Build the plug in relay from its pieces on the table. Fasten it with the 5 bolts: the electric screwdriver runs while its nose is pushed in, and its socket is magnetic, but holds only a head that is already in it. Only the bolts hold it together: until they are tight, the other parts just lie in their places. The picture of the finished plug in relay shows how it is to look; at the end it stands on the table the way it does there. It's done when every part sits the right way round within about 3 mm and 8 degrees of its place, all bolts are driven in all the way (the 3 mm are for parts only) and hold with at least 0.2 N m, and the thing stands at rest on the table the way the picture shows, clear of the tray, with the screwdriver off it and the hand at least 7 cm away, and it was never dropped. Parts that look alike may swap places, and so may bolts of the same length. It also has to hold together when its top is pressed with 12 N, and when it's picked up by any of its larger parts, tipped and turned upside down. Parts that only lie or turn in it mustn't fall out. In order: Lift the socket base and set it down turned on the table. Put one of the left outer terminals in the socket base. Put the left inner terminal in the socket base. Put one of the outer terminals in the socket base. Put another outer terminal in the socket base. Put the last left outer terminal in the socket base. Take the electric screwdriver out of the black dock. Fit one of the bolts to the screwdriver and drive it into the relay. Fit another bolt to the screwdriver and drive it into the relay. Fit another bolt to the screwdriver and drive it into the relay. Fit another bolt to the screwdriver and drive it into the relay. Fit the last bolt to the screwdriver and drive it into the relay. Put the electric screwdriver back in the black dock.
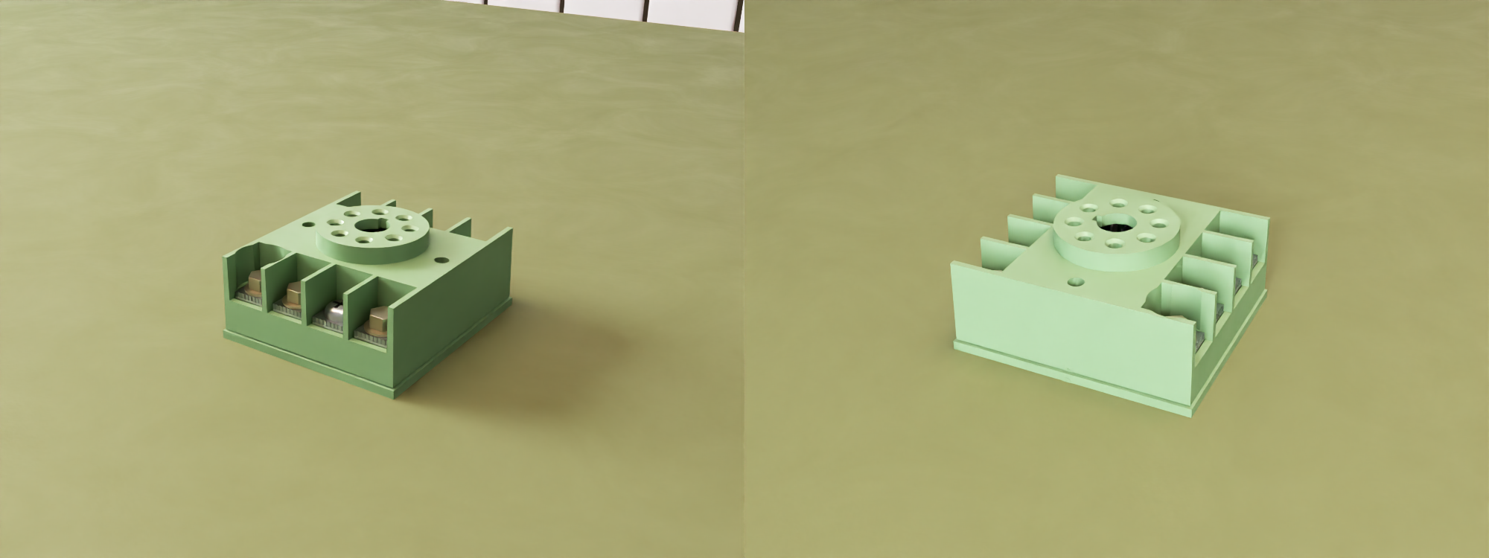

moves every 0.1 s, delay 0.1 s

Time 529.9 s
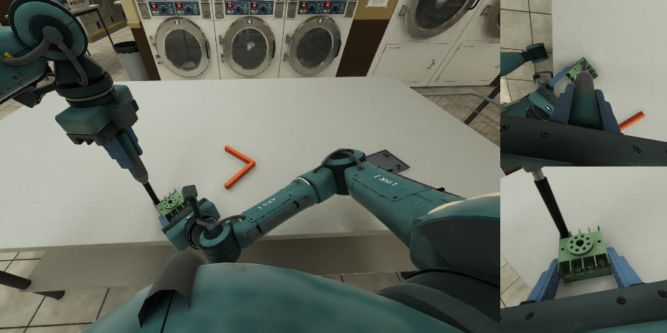C546 R451610315434545560567500574065e553577320 L441568319500600501509499600028e389540271 E483546

hold
hold
hold
L499506500
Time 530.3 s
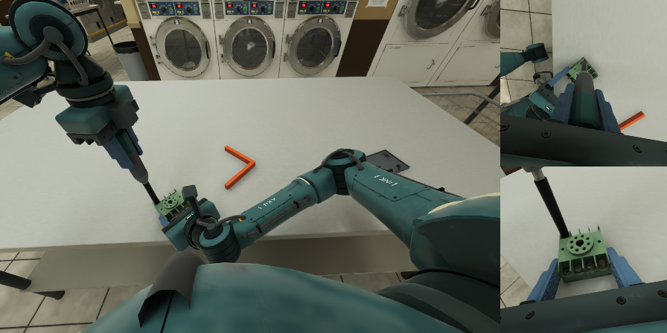C546 R451610316434545560567500574065e553577320 L441568319500600501509499600028e389540271 E483546

L500504500
L500502501e500496499
L499501501
L499500501e498492498
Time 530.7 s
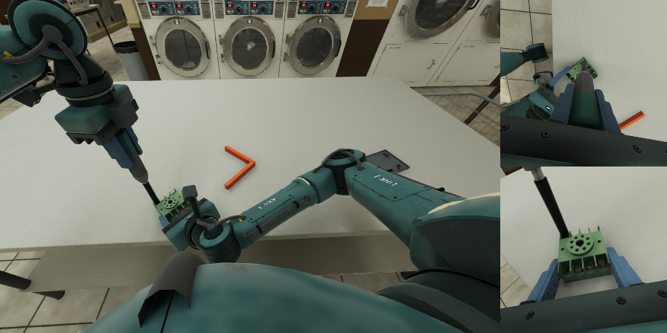C546 R451610315434545560567500574065e553577319 L441568319500600500509500600028e389539271 E483546

Re500502500 L499499500499500499500
L499499500e499493498
hold
hold
